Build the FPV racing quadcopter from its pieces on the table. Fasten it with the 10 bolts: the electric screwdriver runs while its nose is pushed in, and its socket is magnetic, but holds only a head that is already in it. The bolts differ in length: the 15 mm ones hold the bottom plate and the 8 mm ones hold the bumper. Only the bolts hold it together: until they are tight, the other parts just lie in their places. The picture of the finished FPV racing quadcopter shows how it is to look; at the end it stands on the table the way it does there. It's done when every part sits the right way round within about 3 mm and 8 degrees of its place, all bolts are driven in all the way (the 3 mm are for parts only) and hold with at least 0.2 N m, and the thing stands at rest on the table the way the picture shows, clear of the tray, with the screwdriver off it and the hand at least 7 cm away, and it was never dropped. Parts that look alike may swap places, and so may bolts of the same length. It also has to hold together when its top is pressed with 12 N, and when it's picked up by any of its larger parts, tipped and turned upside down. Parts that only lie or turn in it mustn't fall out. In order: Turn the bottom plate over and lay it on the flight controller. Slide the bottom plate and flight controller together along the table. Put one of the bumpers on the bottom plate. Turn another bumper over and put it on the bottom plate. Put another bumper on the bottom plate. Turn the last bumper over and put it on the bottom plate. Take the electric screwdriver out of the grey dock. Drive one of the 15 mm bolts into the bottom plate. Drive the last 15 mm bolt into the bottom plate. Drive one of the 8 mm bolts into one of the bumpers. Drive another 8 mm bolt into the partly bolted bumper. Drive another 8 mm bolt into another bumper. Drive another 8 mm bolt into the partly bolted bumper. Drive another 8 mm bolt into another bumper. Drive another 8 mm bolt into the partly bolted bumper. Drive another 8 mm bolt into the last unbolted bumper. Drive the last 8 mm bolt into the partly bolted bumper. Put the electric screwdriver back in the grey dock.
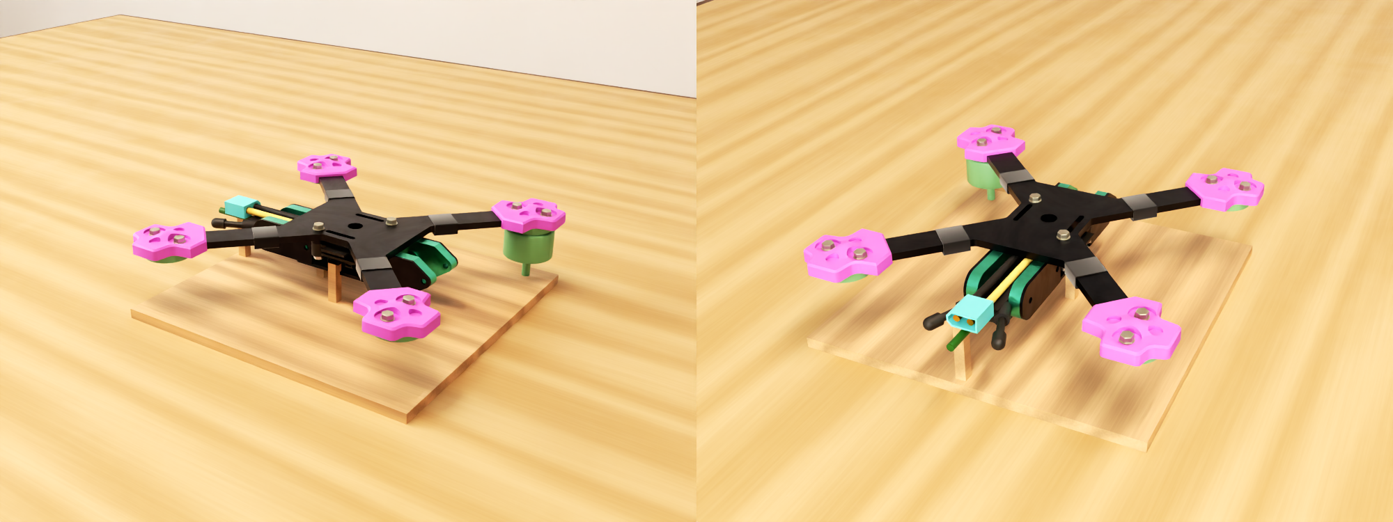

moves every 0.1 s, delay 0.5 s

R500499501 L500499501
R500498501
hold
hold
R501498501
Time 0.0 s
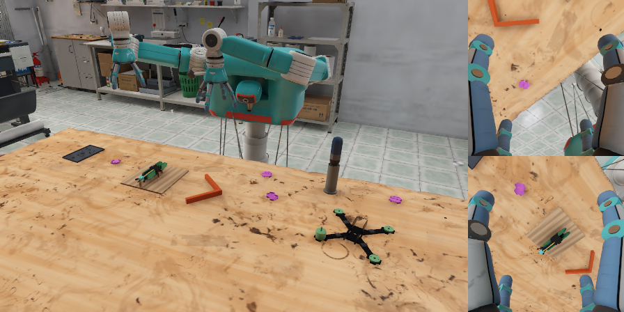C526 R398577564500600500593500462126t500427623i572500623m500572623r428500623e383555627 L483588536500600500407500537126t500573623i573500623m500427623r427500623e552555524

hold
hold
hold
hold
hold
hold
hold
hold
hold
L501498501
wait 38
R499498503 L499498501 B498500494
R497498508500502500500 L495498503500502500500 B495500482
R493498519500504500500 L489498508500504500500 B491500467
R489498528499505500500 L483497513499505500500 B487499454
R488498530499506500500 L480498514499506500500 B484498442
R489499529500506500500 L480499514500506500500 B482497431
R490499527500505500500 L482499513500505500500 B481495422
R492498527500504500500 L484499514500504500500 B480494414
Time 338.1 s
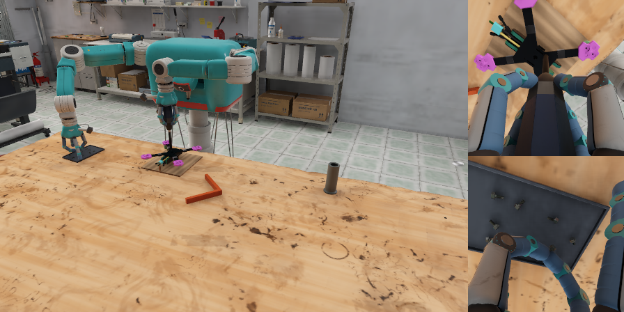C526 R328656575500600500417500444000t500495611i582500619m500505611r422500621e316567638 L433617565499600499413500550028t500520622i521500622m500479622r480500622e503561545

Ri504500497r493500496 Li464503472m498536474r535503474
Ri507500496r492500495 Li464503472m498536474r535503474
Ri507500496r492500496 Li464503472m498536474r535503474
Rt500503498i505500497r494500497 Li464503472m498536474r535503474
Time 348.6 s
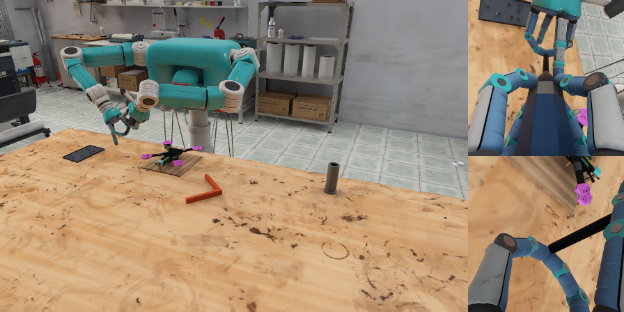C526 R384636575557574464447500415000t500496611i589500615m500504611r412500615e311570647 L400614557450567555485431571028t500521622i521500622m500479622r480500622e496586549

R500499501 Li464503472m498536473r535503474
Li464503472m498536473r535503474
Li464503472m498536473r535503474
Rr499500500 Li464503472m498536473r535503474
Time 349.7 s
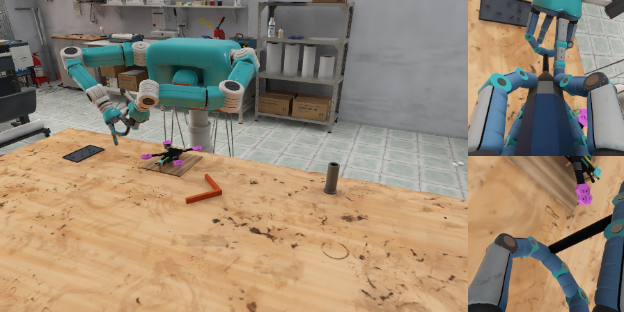C526 R384637575557574464447500415000t500496612i589500615m500503610r411500614e311570647 L400614557450567555485431571028t500520622i521500622m500479622r480500622e496586549

Rr499500500 L500498501526464470500i464503472m498536473r535503474
L500498501526463470500i464503472m498536473r535503474
L501498501526463471500i464503472m498536473r535503474
Rr499500499 L501498502525464471500i464503472m498536473r535503474
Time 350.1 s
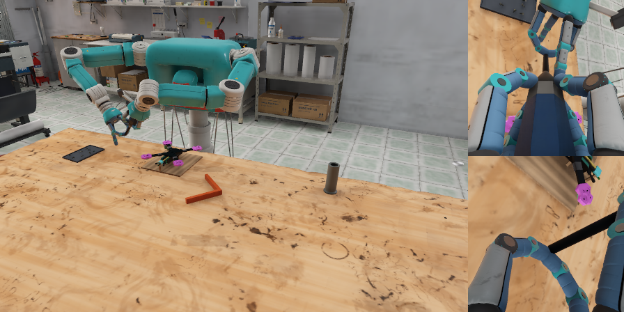C526 R384637575557574464447500415000t500496612i592500612m500502610r410500613e311570647 L400614558450568554465427559028t500520622i521500622m500479622r480500622e496585548

L500498502525465471500i464503472m498536473r535503474
L500498501525465472500i464503472m498536473r535503474e498485499
Rr498500498 L500498501512483486500i464503472m498536473r535503474
L500498502492511509500i464503472m498536473r535503474
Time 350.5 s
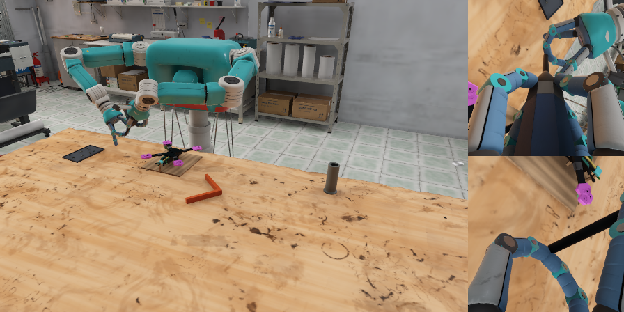C526 R384637575557574464447500415000t500496611i593500612m500502610r409500613e311570647 L400614558451568554419442500028t500521622i521500622m500479622r480500622e496581547

L500500502486521516500i464503473m498536473r535503475
L500498501492512510500i464503473m498536473r535503475
Li464503472m498536473r535503474
L500498502499501501500i464503472m498536473r535503474
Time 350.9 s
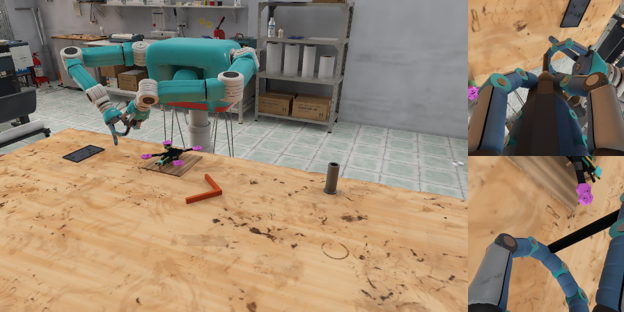C526 R384636575557574464447500415000t500496611i593500612m500502610r410500614e311570647 L400614558451569554422493438028t500521622i521500622m500479622r480500622e496574547

L500498502i464503472m498536473r535503474
Li464503473m498536473r535503475
Li464503473m498536473r535503475
Li464503473m498536473r535503475
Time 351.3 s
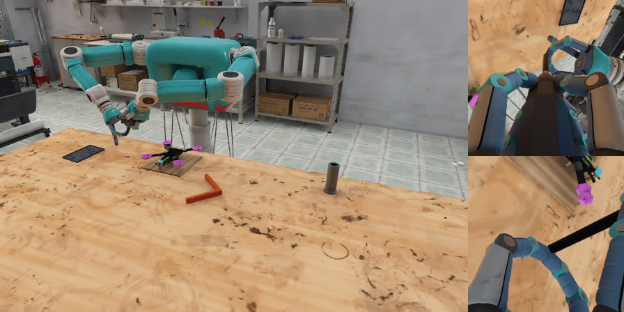C526 R384637575557574464447500415000t500496611i593500612m500502610r411500615e311570647 L400614558451569554414474455028t500520622i521500622m500479622r480500622e496576547

Li464503472m498536473r535503474
Li464503472m498536473r535503474
Li464503473m498536473r535503475
Rr498500498 Li464503473m498536473r535503475
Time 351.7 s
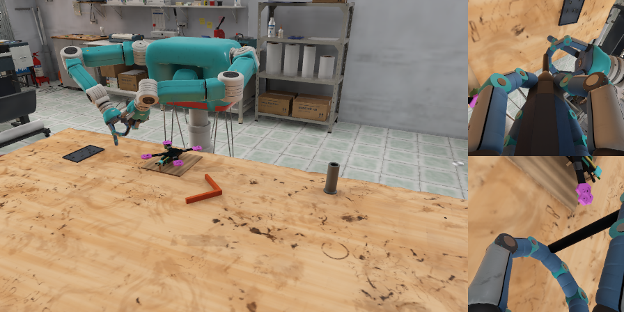C526 R384637575557574464447500415000t500496611i593500612m500502610r411500615e311570647 L400614558451569554414473456028t500521622i521500622m500479622r480500622e496576547

Rt500502498i501500499m500498498 Li464503473m498536473r535503475
Rt500497499i502500498m500504500 Li464503472m498536473r535503474
Rt500493500i503500497m500508501r491500492 Li464503472m498536473r535503474
Rt500493500m500509501 Li464503473m498536473r535503475
Rt500495500i502500498m500509502 Li464503473m498536473r535503475
Rt500498500m500507502 L500498501i464503473m498536473r535503475
Rm500502501r494500495 Li464503472m498536473r535503474
Ri504500496r497500497 Li464503472m498536473r535503474
R500500502r497500497 Li464503473m498536473r535503475
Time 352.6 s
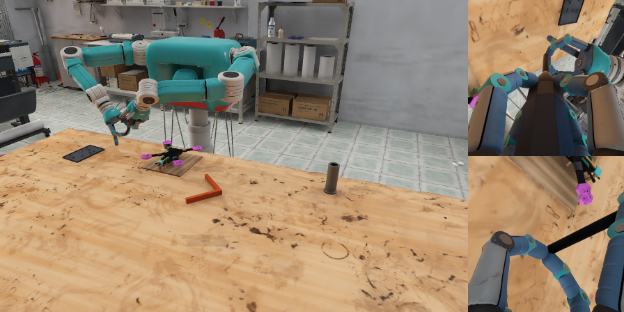C526 R384637575557574464447500415001t500492611i593500612m500506610r411500614e311570647 L400614558451569554414473456028t500520622i521500622m500479622r480500622e496576547

R499501502m500499500 Li464503473m498536473r535503475
R497502504r498500498 Li464503473m498536473r535503475
R496504505r498500498 Li464503472m498536473r535503474
R496504506 L501497501i464503472m498536473r535503474
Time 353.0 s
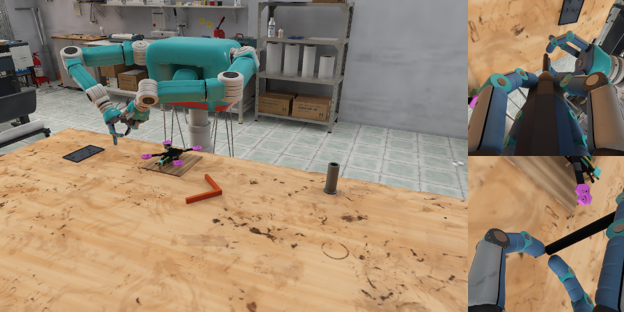C526 R384637575557574464447500415011t500489611i592500613m500513612r406500610e311570647 L400614558451569554414473456028t500521622i521500622m500479622r480500622e496577547

R497504505r498500498 Li464503473m498536473r535503475
Rr498500498 Li464503473m498536473r535503475
Rr498500498 Li464503473m498536473r535503475
Rr498500498 Li464503473m498536473r535503475
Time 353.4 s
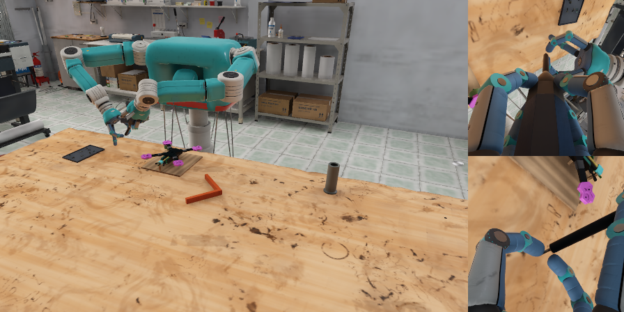C526 R383638576557574464447500415010t500488611i592500612m500512612r407500611e311570647 L400614558451569554414473456028t500521622i521500622m500479622r480500622e496577547

Rr498500498 Li464503473m498536473r535503475
Li464503473m498536473r535503475
Li464503473m498536473r535503475
Li464503473m498536473r535503475
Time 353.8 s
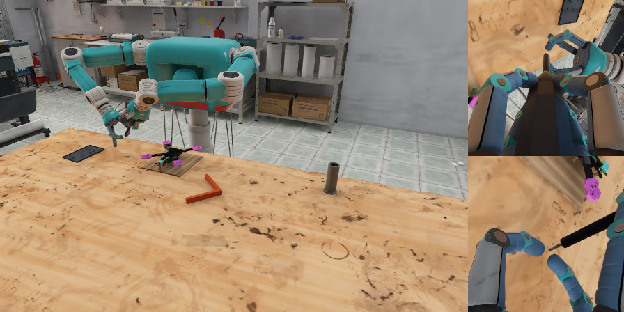C526 R382640577557574464447500415010t500488611i592500612m500512612r409500613e311571649 L400614558451569554414473456028t500521622i521500622m500479622r480500622e496576547

Li464503473m498536473r535503475
Li464503473m498536473r535503475
Li464503473m498536473r535503475
Li464503473m498536473r535503475
Li464503473m498536473r535503475
Li464503473m498536473r535503475
Li464503473m498536473r535503475
Li464503473m498536473r535503475
Li464503473m498536473r535503475
Li464503473m498536473r535503475
Li464503473m498536473r535503475
Li464503473m498536473r535503475
Li464503473m498536473r535503475
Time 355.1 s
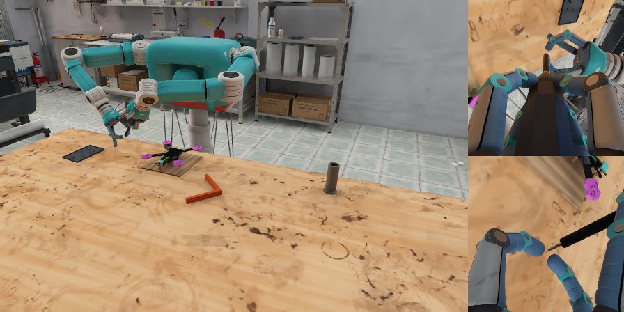C526 R382639577557574464447500415010t500488611i592500612m500512612r410500614e311571649 L400614558451569554414473456028t500521622i521500622m500479622r480500622e496576547

Li464503473m498536473r535503475
Li464503473m498536473r535503475
Li464503473m498536473r535503475
Li464503473m498536473r535503475
Li464503473m498536473r535503475
Li464503472m498536473r535503475
Li464503472m498536473r535503475
Li464503473m498536473r535503475
Li464503473m498536473r535503475
Li464503473m498536473r535503475
Li464503473m498536473r535503475
Li464503472m498536473r535503475
L500498500i464503472m498536473r535503475
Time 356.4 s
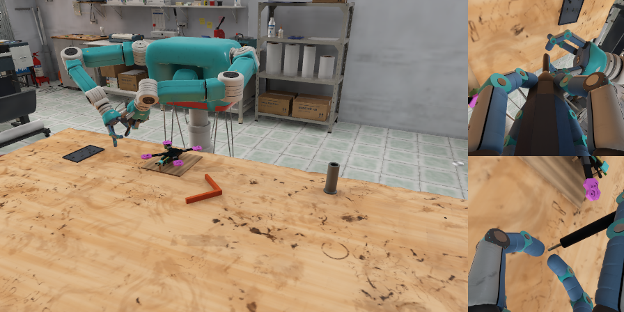C526 R382639577557574464447500415010t500488611i592500612m500512612r410500614e311571649 L400614558451569554414473456028t500521622i521500622m500479622r480500622e496576547

L500496496i464503473m498536473r535503475
R499499501m500499499r494500495 L500494492i464503473m498536473r535503475
R495501503502502500500t500502498i503500498m500496497r495500496 L504492489496502500500i464503473m498536473r535503475
R490503504506505501500i501500499r497500498 L510490488491505499500i464503473m498536473r535503475
R482504503512511502500t500502499i499500500r501500500 L519489492485510498500i464503472m498536473r535503475
R474503500517517502500i498500501m500499500r502500502 L526490497481513498500i464503472m498536473r535503475
R469501498521522503500i496500503r503500502 L530491501479515497500i464503473m498536473r535503475
R467498496523525504500t500499501i505500496m500502502r496500496 L532492503479517495500i464503473m498536473r535503475
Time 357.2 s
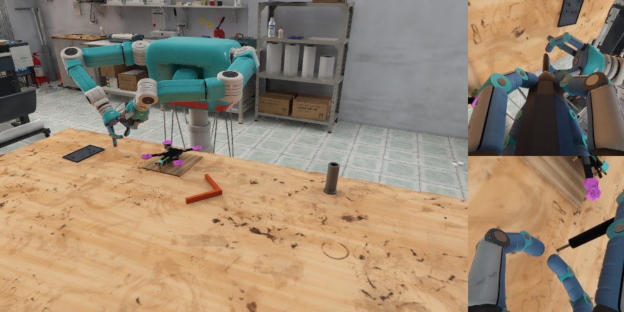C526 R381640577556575465446501416008t500489611i592500612m500511611r407500612e311571649 L400613555452570553414472458028t500521622i521500622m500479622r480500622e496575547

R466497495523528506500i505500496 L532493504479519494500i464503473m498536473r535503475
R466498495521529507500t500499501r495500496e506484487 L531494504480519494500i464503473m498536473r535503475
R466499495519529508500 L530495505481519493500i464503473m498536473r535503475e511480500
R466500495518530508500 L530497506482519492500i464503473m498536473r535503475
